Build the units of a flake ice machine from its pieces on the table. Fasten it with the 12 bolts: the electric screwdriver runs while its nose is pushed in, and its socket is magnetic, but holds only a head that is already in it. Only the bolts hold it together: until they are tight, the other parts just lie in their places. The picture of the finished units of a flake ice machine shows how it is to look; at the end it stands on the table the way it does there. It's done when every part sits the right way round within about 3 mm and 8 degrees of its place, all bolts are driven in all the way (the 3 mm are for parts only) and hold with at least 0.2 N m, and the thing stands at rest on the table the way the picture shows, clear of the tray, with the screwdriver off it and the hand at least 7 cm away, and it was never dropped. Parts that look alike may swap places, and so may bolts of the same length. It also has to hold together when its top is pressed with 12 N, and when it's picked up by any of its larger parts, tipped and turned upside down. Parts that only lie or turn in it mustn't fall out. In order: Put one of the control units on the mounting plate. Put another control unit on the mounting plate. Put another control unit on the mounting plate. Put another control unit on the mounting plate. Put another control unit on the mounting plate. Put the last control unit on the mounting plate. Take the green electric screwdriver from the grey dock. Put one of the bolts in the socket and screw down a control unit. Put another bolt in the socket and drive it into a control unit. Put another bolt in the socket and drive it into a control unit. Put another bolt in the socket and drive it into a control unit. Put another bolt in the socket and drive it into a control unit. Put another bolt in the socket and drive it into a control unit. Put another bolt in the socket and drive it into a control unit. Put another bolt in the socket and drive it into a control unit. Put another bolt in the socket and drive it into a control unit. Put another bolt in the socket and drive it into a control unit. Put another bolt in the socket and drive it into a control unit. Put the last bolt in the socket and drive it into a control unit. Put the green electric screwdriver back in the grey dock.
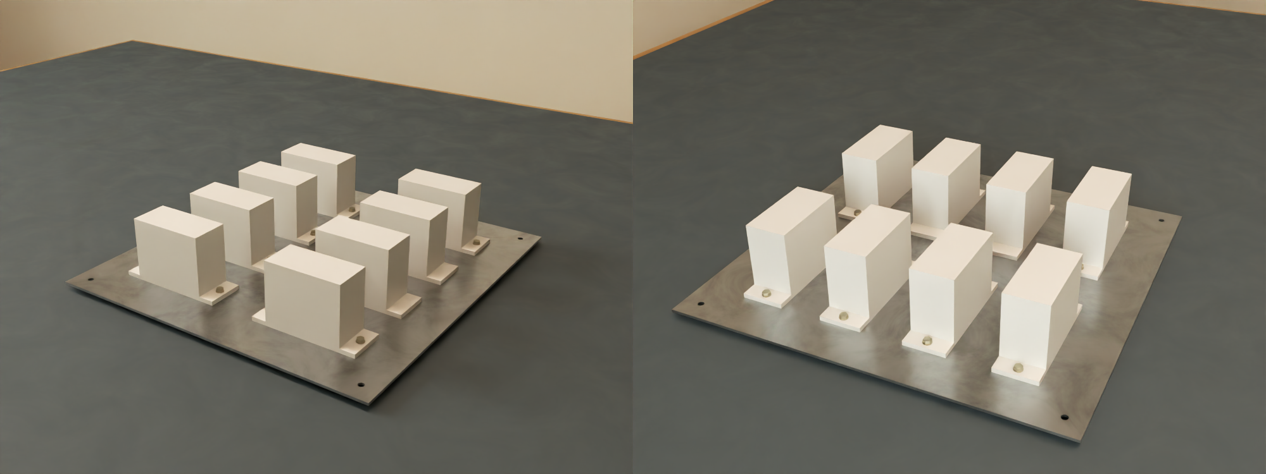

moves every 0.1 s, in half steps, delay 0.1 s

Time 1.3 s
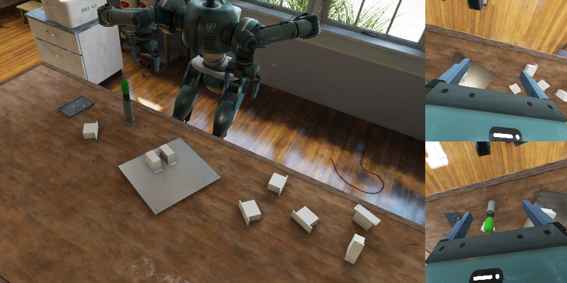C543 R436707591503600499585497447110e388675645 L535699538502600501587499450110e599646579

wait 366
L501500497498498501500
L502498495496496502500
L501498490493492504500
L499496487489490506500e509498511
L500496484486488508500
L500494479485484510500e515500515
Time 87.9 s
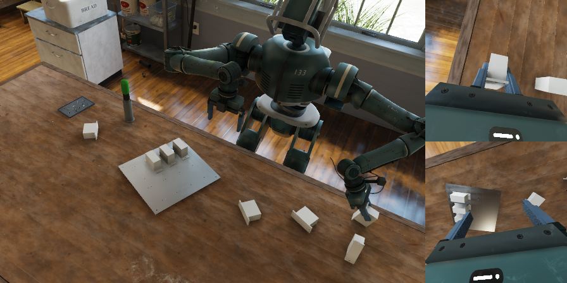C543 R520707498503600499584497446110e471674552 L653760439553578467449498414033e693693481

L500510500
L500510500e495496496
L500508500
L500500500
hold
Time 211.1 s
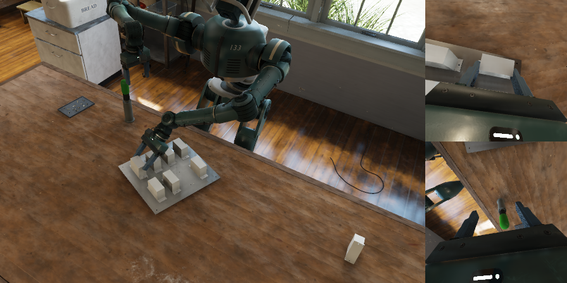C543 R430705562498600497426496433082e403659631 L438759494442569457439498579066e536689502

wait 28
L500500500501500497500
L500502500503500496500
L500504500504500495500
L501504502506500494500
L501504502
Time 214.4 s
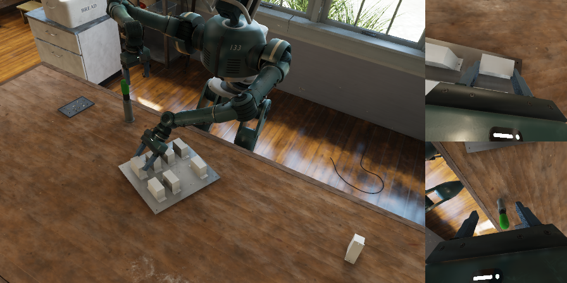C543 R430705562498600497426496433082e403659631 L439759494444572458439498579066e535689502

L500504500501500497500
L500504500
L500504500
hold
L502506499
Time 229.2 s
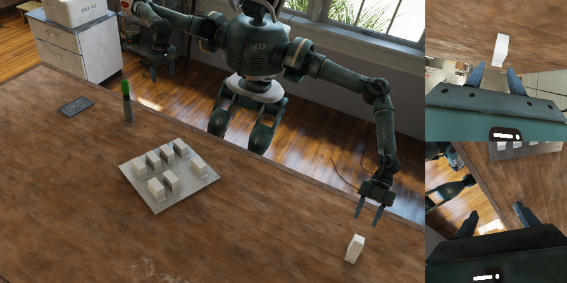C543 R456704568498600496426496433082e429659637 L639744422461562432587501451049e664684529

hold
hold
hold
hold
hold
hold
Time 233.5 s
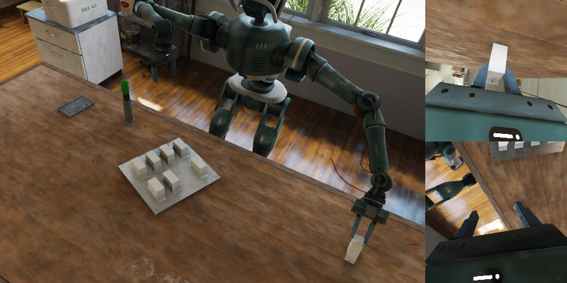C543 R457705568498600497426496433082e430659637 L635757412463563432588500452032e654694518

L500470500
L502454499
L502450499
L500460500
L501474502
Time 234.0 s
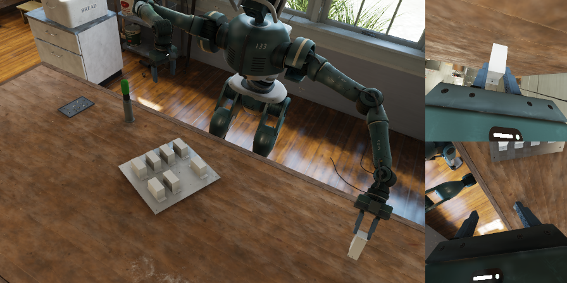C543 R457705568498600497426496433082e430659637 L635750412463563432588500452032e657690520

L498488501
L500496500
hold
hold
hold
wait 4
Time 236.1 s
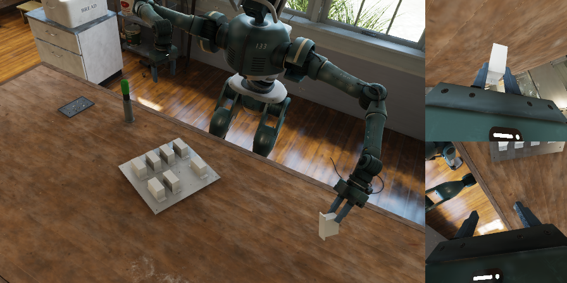C543 R457705568498600497426496433082e430659637 L610746427452574453521457412032e659686522

L428496544479572470500
L429496546479572475500
L429496546479574479500
L428496544478574480500e480496481
L428494544475574484500
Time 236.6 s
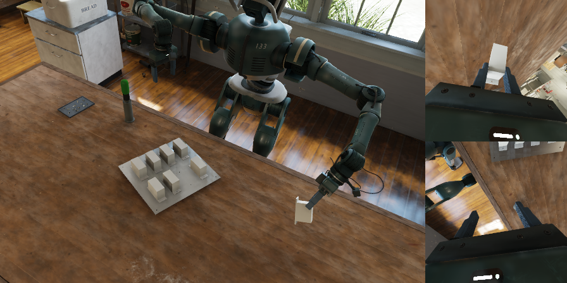C543 R457705568498600497426496433082e430659637 L592745439446579472454444431032e656687519

L428494547475574488500
L429496546476574490500
L427496545476576493500
L428494544476576497500
L431494545475576500500
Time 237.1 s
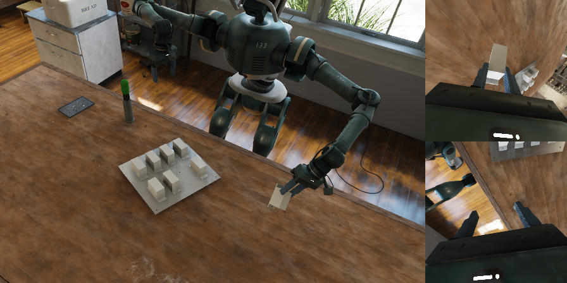C543 R457705568498600497426496433082e430658638 L573744451442581493420441490032e650687514

L431492545475576505500
L430492543474576507500e460504474
L430492543475574509500
L431492545475574514500
L431492545476574518500
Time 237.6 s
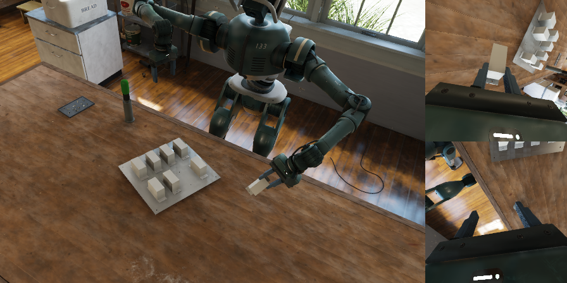C543 R457705568498600497426496433082e430659637 L555742463441579516439443555032e640689507

L433496544475574521500
L432492542474572523500
L431492545475570525500
L431492545477570529500
L431492545477570533500
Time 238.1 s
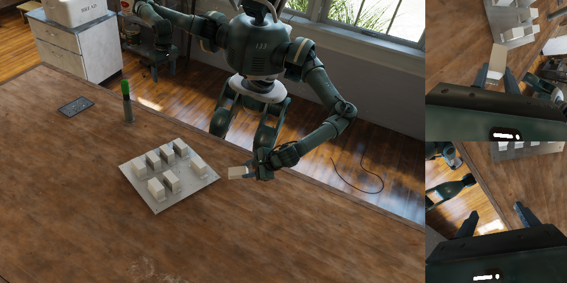C543 R457705568498600497426496433082e430659637 L538741474443573538499454589032e627694502

L433492544476568536500
L435492543477566538500
L437492539482560537500
L444494535485552536500
L455494530487542530500
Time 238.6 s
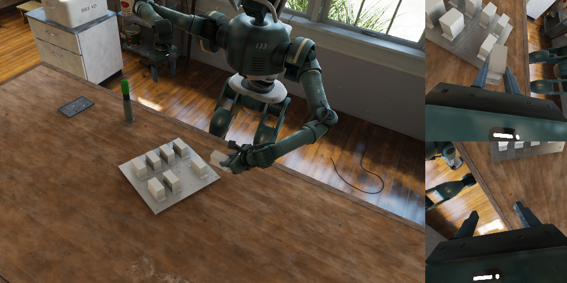C543 R457705568498600497426496433082e430659637 L521740485449564557561480577032e609700499

L464494522488534525500
L475496514492522518500
L486498508497512511500
hold
L498498501
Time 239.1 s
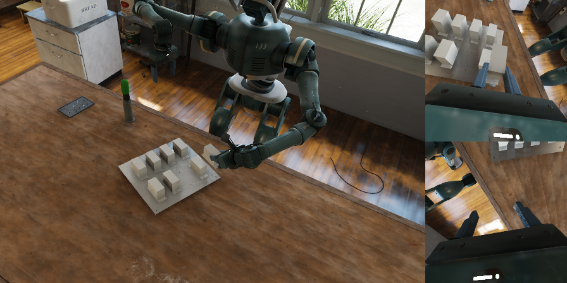C543 R457705568498600497426496433082e430659637 L513739489452560564579497561032e600702500

L500498500500500500500
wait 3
B503497500
L501500502 B509490500
B517482500
L497502499500502500500 B524474500
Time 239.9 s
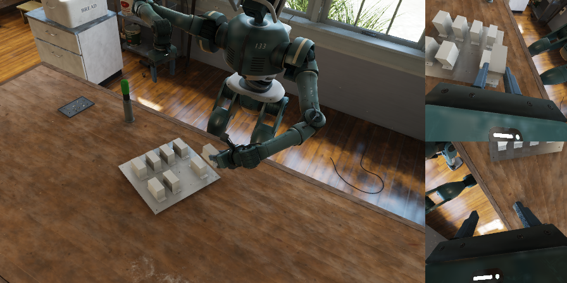C543 R455704568498600497426496433082e428659637 L512739488452560564579498561032e598702499

B528470500
B529469500
B526472500
B521477500
B514485500
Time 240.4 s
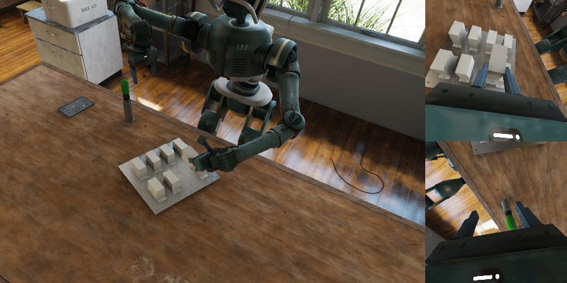C543 R435705563498600497426496433082e408659633 L492739484453560564580497561032e578702495

hold
hold
hold
hold
hold
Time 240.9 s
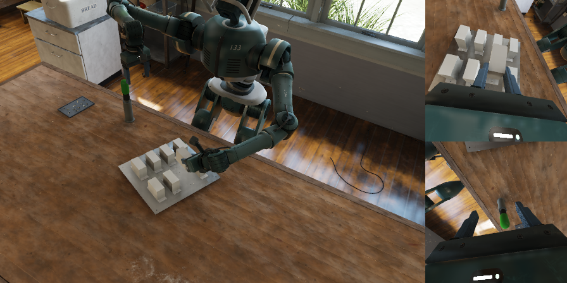C543 R430704562498600497426496433082e403659632 L487739483453560564579498561032e573702494

hold
hold
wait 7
L502514499
L503536496
L503552496500498500500
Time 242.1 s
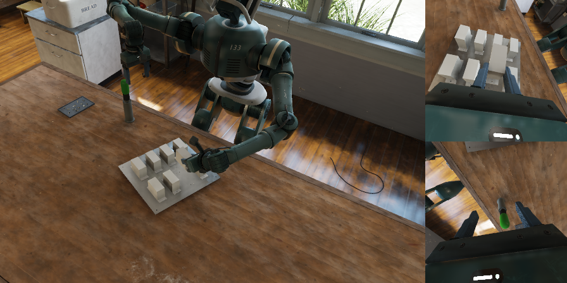C543 R430705562498600497426496433082e403659632 L487740483453560564580498561032e573702494

L502552499
L500548500
L500546500
L500540500
L502534499
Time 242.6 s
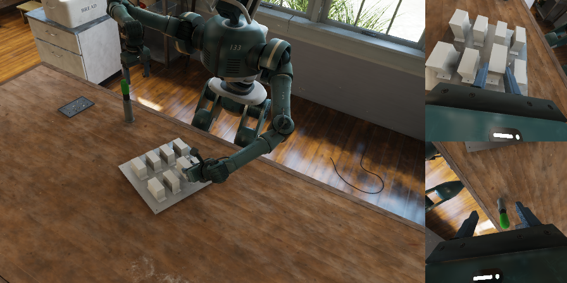C543 R430705562498600497426496433082e403659632 L487753483452560564579498561032e571708496

L500524500
L500514500
L500506500
hold
hold
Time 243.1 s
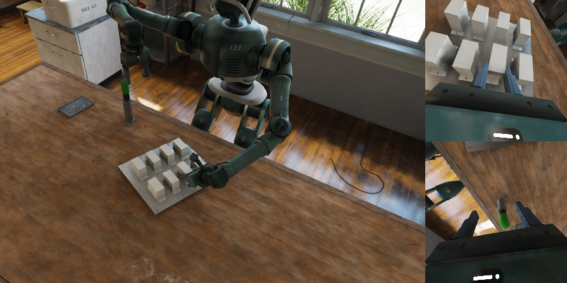C543 R430705562498600497426496433082e403659632 L487759483452560564579498561032e569710497

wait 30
L502502499
L503506496503500501500
L503508496
L500504500
L499502503
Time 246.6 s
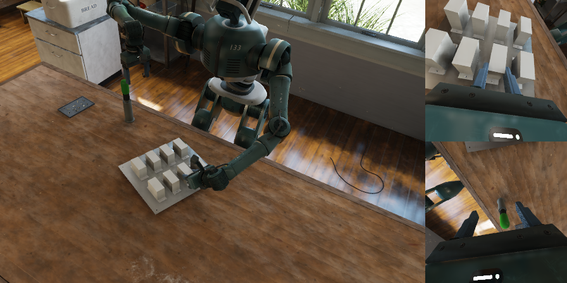C543 R430705562498600497426496433082e403659632 L488760482452560564579497561032e568711497

L500504500
hold
L500504500
hold
L500504500
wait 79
R496500500 L500504500500500500516
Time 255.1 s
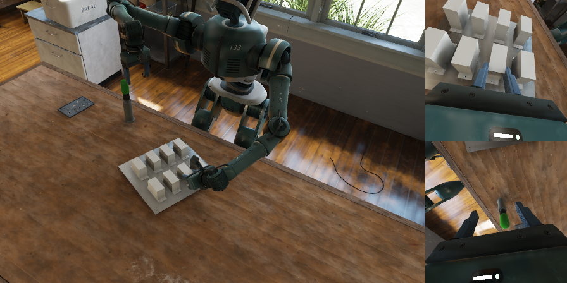C543 R430705562498600497426496433082e403659632 L488760482452559565579497561032e568711497

R486500503
R471500509
R447500516
R423500522
R408500528
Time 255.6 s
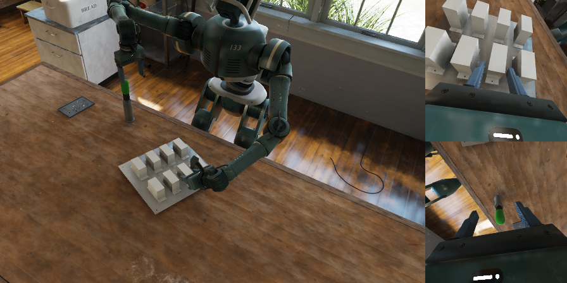C543 R422704565498600497426496433082e403661636 L488761482452559565579497561048e568711498

R406500529
R410500527 L503494496
R420500524 L507484492
R434500518e502504515 L513464482
R453500514 L516450480499498498500
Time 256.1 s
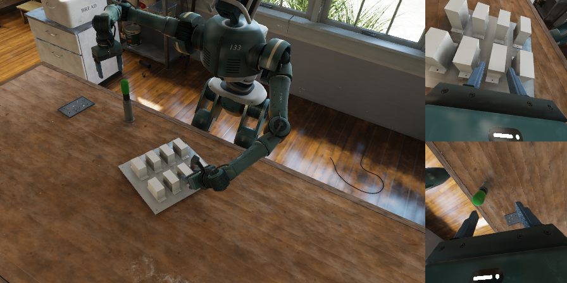C543 R399704572499600497426497433082e403668645 L489759481452559565579497561048e568710497

R468500508 L515446490500492491500
R482500505 L508448510501488481512
R492500502 L493446533500480470500
L482446554498472460500
L476446568497464454500
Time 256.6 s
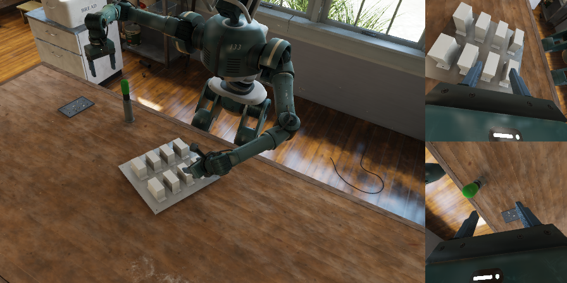C543 R393704574498600497426496433082e403668646 L490744484455568559570485570060e575703494

L473448575497460454500
L470446578495456455500
L468444579494454455500
L472444577493452458500
L474446576492452461500
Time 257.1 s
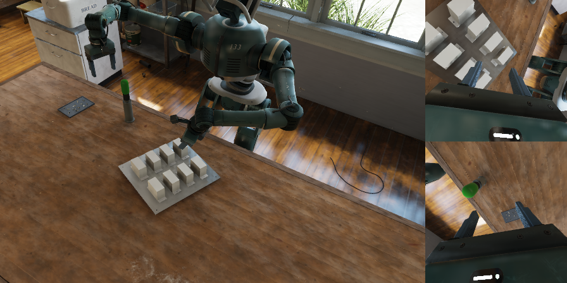C543 R393705574498600497426496433082e403668646 L483730504468586540529469591060e574689492

L475444578489450463500e436420508
Re502498499 L473442579487448464500
L474442576486448467500
L474444574484448470500
L477450570484452475500
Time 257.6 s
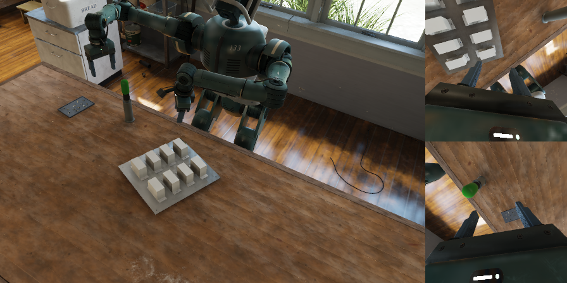C543 R393704574498600497426496433082e403668646 L476715524485597518476479595060e557668495

L477456563484458479500
L482462551487464484500
L487472539489472488500
L491480525492482493500
L494490515495490496500
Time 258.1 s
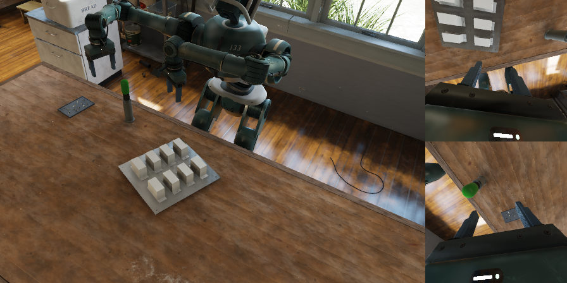C543 R393705574498600497426496433082e403668646 L471705538497600501444497583060e540653506

hold
hold
hold
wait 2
L500498500
B500498500
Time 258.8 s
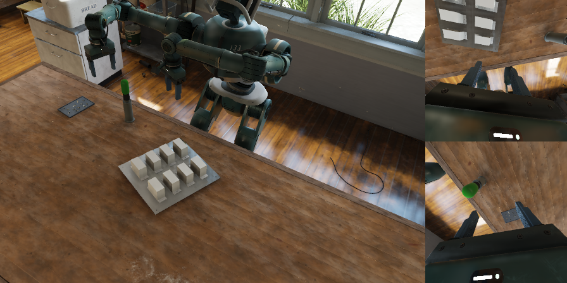C543 R393705574498600497426496433082e403668646 L470704540498600500442499581060e538651508

B500494500
B500488500
B500482500
B500477500
B500473500
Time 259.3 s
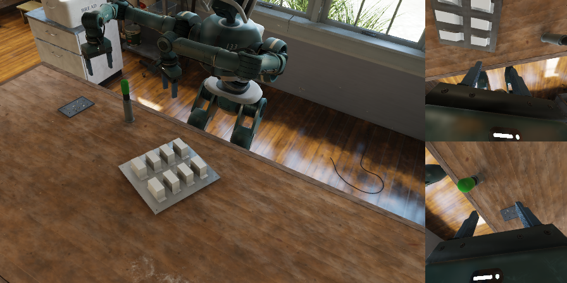C543 R388704577498600497426496433082e400668649 L466704542498600500442499581060e535651510

B500470500
B500467500
B500464500
B500463500
B501462500
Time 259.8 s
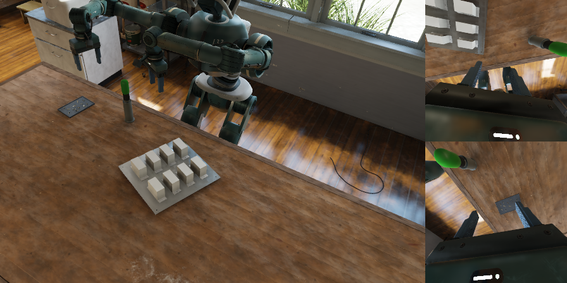C543 R374704585498600497426496433082e386668657 L451704551498600500442499581060e521651519

B501463500
R500500500502500499500 B500464500
B500466500
B500468500
B500472500
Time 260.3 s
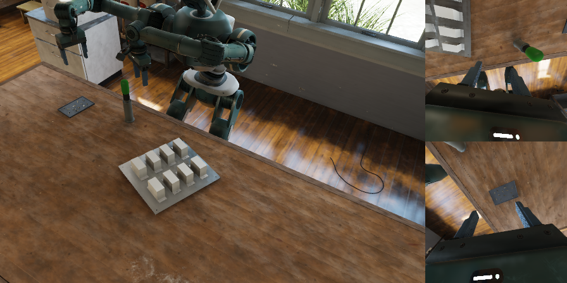C543 R357704595499600497426497433082e369667667 L435704561498600500442499582060e504651529

B500476500
R502498499 B500481500
B500486500
B500492500
B500497498
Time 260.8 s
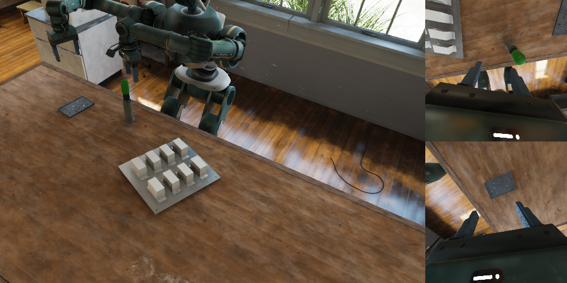C543 R348705601499600497426497433082e359667673 L426704567498600500442499582060e494651535

B500500487
B500500470
B500500454
B500499448
B500500454
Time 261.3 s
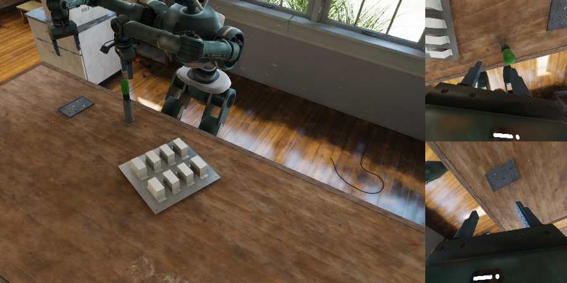C543 R345704614498600498420497440082e362667683 L419704573498600500450499587060e486651535

B500500469
hold
hold
hold
hold
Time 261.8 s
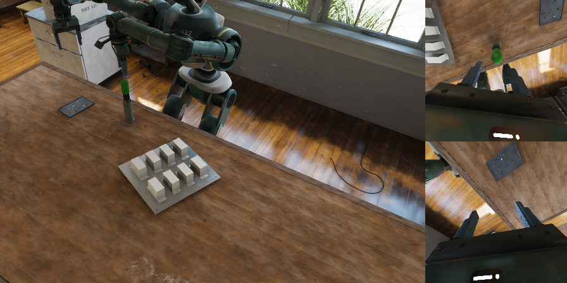C543 R344704625498600498416497446082e366667695 L415704578498600500457499590060e476651536

hold
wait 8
L500504500
L500520500
L499534498
L499528498
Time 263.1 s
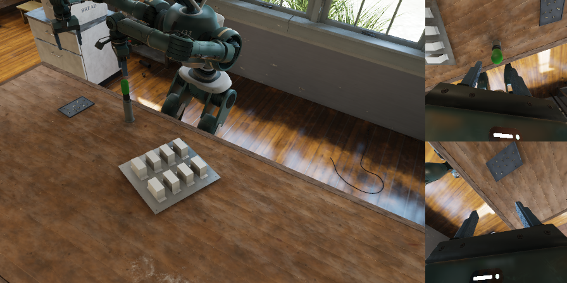C543 R344704625498600498416497446082e366667694 L415705578498600501457499590060e476652536

hold
hold
hold
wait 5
L500502500
L500508500
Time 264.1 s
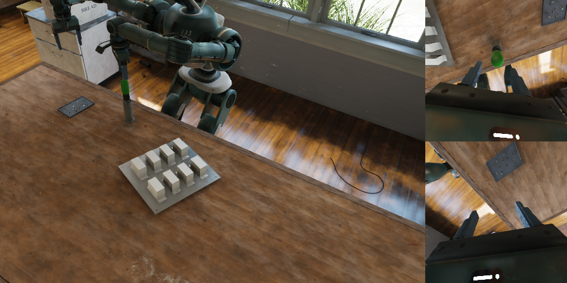C543 R344704625498600498416497446082e366667695 L414709578498600500457499590060e476654535

L498518501
L499534503
L497548504
L499558503
L499562503
